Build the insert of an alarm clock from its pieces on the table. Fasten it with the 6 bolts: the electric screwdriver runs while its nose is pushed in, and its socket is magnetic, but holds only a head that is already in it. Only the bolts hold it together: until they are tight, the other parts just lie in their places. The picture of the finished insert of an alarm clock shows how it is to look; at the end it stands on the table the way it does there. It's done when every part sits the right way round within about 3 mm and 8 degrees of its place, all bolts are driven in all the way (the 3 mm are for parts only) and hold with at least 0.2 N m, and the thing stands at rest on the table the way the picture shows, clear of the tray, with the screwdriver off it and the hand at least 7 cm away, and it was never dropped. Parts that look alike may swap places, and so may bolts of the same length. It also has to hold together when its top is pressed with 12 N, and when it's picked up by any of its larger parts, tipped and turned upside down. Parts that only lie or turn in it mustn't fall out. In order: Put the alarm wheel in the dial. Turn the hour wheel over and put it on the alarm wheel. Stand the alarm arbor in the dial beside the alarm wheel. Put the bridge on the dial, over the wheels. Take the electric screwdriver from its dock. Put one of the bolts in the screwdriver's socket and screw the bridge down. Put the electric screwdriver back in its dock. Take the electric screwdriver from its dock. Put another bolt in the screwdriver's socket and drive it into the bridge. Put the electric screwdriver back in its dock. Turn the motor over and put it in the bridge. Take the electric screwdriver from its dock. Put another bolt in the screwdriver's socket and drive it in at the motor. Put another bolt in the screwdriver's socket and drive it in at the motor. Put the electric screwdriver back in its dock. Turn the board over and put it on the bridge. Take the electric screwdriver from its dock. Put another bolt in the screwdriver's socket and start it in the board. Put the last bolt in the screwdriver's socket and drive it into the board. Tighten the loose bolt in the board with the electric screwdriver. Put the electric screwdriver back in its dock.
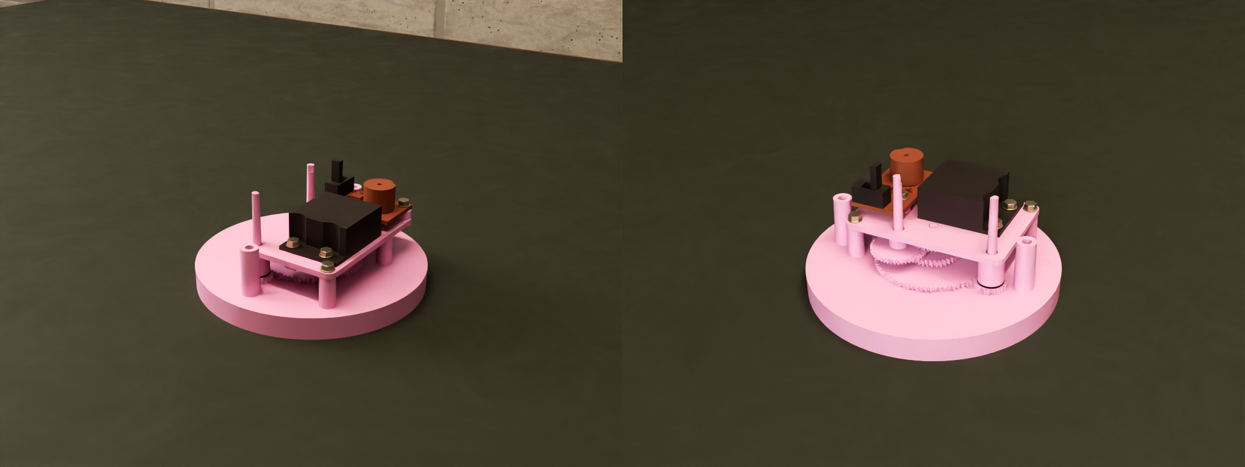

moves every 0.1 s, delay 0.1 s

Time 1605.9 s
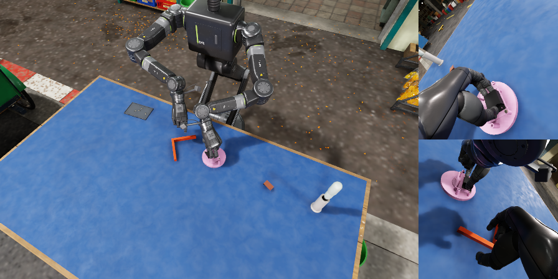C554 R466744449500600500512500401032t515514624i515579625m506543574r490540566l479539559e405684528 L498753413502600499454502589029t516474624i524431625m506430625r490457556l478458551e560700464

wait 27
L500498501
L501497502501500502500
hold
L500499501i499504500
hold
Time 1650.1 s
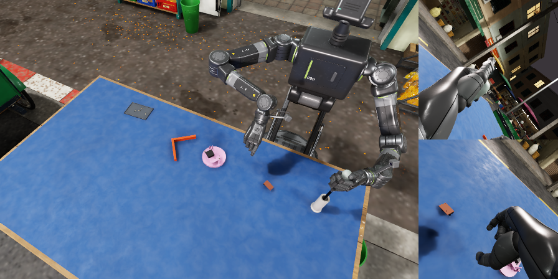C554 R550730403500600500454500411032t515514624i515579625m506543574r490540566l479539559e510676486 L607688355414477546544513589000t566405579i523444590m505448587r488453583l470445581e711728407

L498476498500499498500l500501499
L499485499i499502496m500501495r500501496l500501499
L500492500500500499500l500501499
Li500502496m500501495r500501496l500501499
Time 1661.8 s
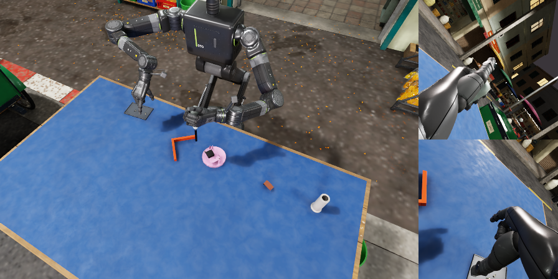C554 R416730473500600500454500411070t515489623i515605624m506543574r490540566l479539559e376676556 L473681424414478546544512589000t566405579i522450589m505454585r489459579l471453575e579723473

hold
hold
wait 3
Rt500506502i500499501
R498501503500498499500t500513502i500494502
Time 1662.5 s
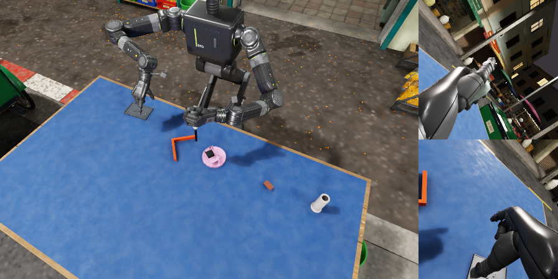C554 R416730473500600500454500411072t515488623i515605624m506543574r490540566l479539559e376676556 L473681424414478546544512589000t566405579i522450589m505454585r489459579l471453575e579723473

R494503505500496498500t500515500i500489501
R490505507499493497500t500512497i500488501
R486508509499489496500t500509493i500489497
R482512512500486494500t501511486i500489489
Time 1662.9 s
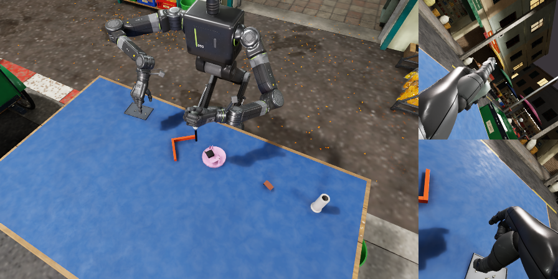C554 R413732475503600500461501408048t515505623i515592625m506543574r490540566l479539559e374677564 L473681424414478546544512589000t566405579i522450589m505454585r489459579l471453575e579723473

R478515514500484493500t501510485i501488482
R477515515500483493500t501511489i501490486
R478513514500484493500t501512495i501490493
R478513514499484493500i501490498
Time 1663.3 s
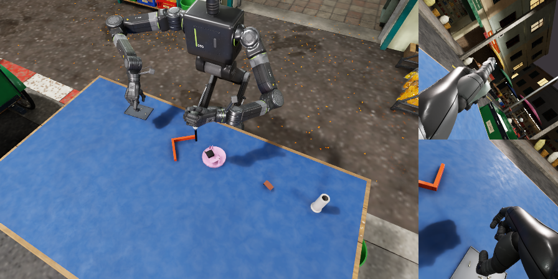C554 R405738480512599502483504402027t516518607i516577608m506543574r490540566l479539559e372679577 L473681425414478546544512589000t566405579i522450589m505454585r489459579l471453575e579723473

R477514514499483493500t501510500i501489500
R477514513499483493500i501490500
R478513511500483493500i501495500
R478513512500483493500t500504500i500496500
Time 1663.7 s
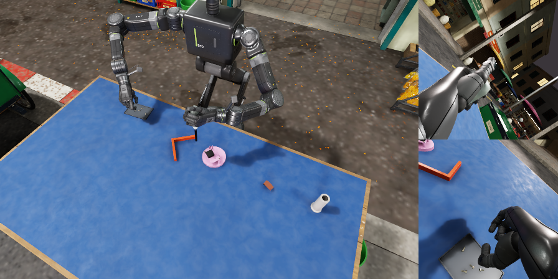C554 R395745486522597505507504400009t517529607i517564608m506543574r490540566l479539559e372681583 L473681425414478546544512589000t566405579i522450589m505454585r489459579l471453575e579723473

R478513513499482493500t500498498i501495498m500500499
R480513513499483494500t500505496i502488495m500500497r500500497l500500498e501509495
R482514513499484494500t501513493i503484491l501500497
R490516510500489496500i502488493m500500497r500500497
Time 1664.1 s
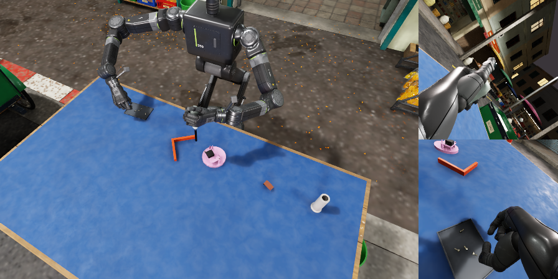C554 R386751491529595511531501405002t517533604i519555605m506543572r490540564l479539558e372686582 L472681425414478546544512589000t566405579i522450589m505454585r489459579l471453575e579724473

R498519506500494498500t500497503i498509505m500500502r500500502l500500502
R502518504500497499500m500500503r500500502l500500502
R503514503r500500502
R503507502r500500501l500500501
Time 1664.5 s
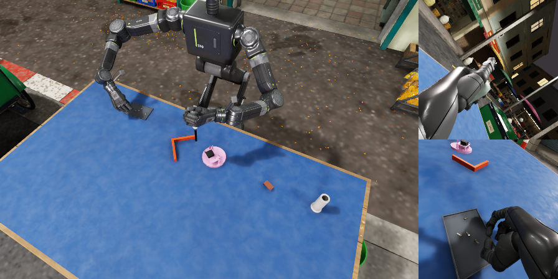C554 R385758494532594513539500408002t518534606i520560608m506543574r490540565l479539559e373690580 L472681424414478546544512589000t566405579i522450589m505454585r489459579l471453575e579723473

R502502501i499501500r500500501
hold
hold
hold
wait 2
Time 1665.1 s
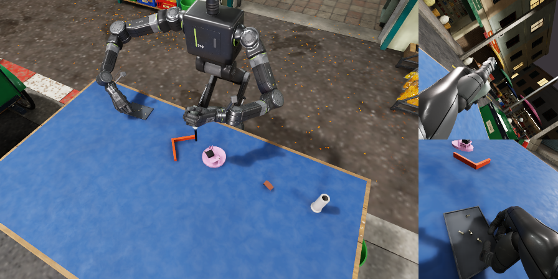C554 R385760494531594513539500408005t518533606i518561608m506543574r490540566l479539560e373690580 L472681424414478546544512589000t566405579i522450589m505454585r489459579l471453575e579723473

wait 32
R501501501
R502503501500501500500
R503504501
R503504502
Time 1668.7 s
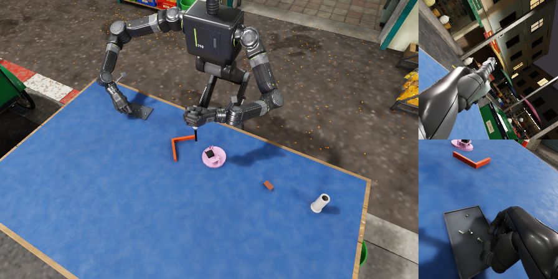C554 R386761494532594513538500408005t518533606i518561608m506543574r490540566l479539560e373690580 L472681424414478546544512589000t566405579i522450589m505454585r489459579l471453575e579723473

R503504502500501500500
R503504501
R502504501
R502504501499501501500
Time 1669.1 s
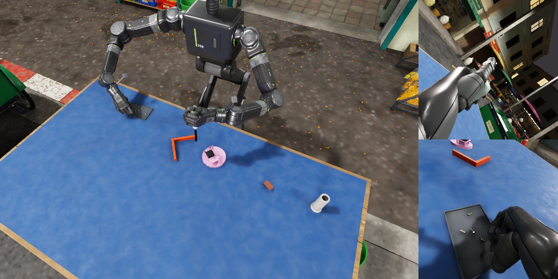C554 R387764494532594513537500407005t518533606i518561608m506543574r490540566l479539560e373691580 L472681424414478546544512589000t566405579i522450589m505454585r489459579l471453575e579723473

R503504502
R503503502500501500500
R502502501
R501501501
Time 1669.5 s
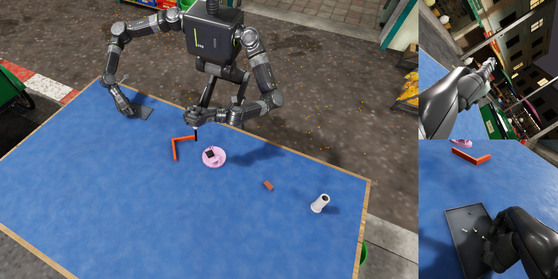C554 R387765495532594512536500407005t518533606i518561608m506544574r490540566l479539560e373692581 L473681425414478546544512589000t566405579i522450589m505454585r489459579l471453575e579723473

R501500501
R501500501
R501501501
hold
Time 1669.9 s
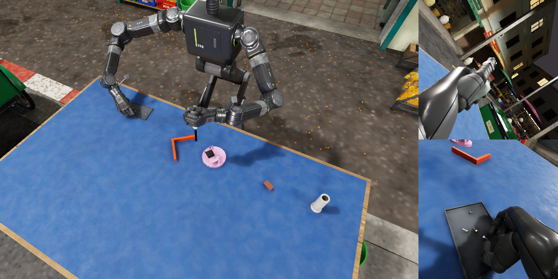C554 R388766495532594512536500407005t518533606i518561608m506543574r490540566l479539560e373692581 L473681425414478546544512589000t566405579i522450589m505454585r489459579l471453575e579723473

R501499501
hold
Rt500499500
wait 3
Ri500501500
hold
hold
R501501501
Rt500505500i500495500
hold
R501501501
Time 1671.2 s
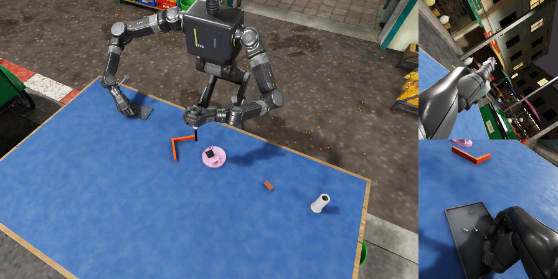C554 R388766495532594512536500407003t518534606i518560608m506543574r490540566l479539560e373692581 L473681425414478546544512589000t566405579i522450589m505454585r489459579l471453575e579723473

Ri501495500
hold
Ri500495500
Rt499502500i500496500
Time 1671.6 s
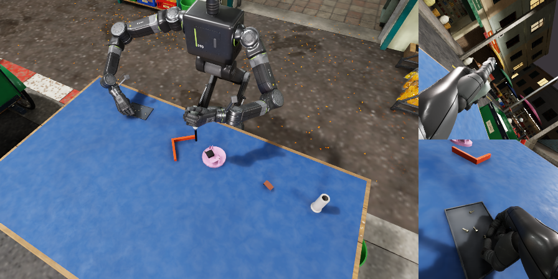C554 R388766495532594512536500407000t518537606i519554607m506543574r490540566l479539560e373692581 L473681424414478546544512589000t566405579i522450589m505454585r489459579l471453575e579724473

R501501501
Rt499503501
Rt500499500i500500501
R501500501t500501499i500498499m500500499r500500499l500500499
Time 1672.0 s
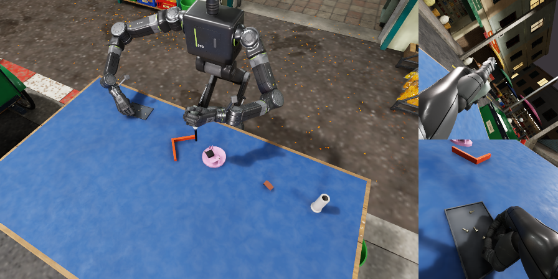C554 R388766495532594512536500407000t518539606i519552608m506543574r490540566l479539560e373692581 L473681425414478546544512589000t566405579i522450589m505454585r489459579l471453575e579724473

R501498501t500503498i501495497m500500497r500500497l500500497
R501495502t500505498i501495497l501500497
R501492502m500500497r500500497
R501491502t501506498i501494497m500500497r500500497l501501497
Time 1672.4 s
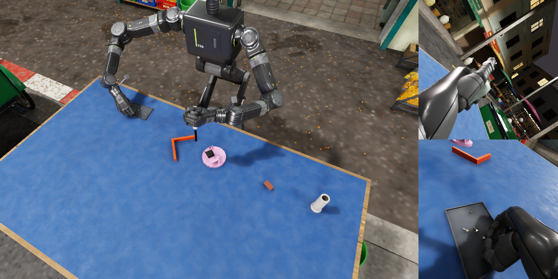C554 R388765495532594512536500407000t518538606i519551608m507544571r490540563l479539557e373692582 L472681424414478546544512589000t566405579i522450589m505454585r489459579l471453575e579723473

R501492501t501506497m500500497
R501493500m500500497r500500497
Rm500500497r500501497l500500498
Rm500500497l500500498
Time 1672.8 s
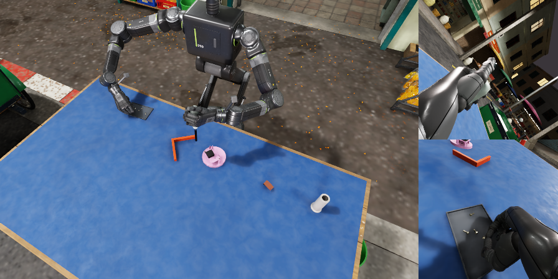C554 R388763495532594512536500407000t518538606i519551608m507544568r490540560l480540554e373691582 L473681424414478546544512589000t566405579i522450589m505454585r489459579l471453575e579723473

Rm500500497r500501497l500500498
Rm500500497l500501498
Rm500501498r499501498
Rm500501498
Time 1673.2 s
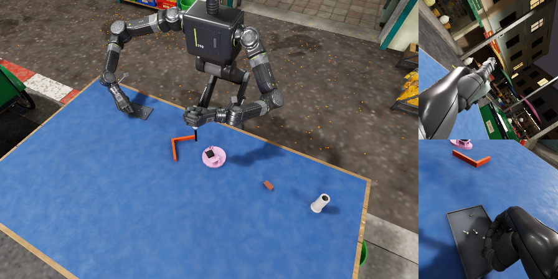C554 R388763495532594512536500407000t518538606i519551608m507544564r490542557l479541551e373691582 L472681424414478546544512589000t566405579i522450589m505454585r489459579l471453575e579723473

Rr499502499l499501500
hold
Rl500501500
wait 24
Ri501494496
hold
hold
hold
hold
hold
R502497500 L500499503
R504493500500499499500 L499500509498502500500
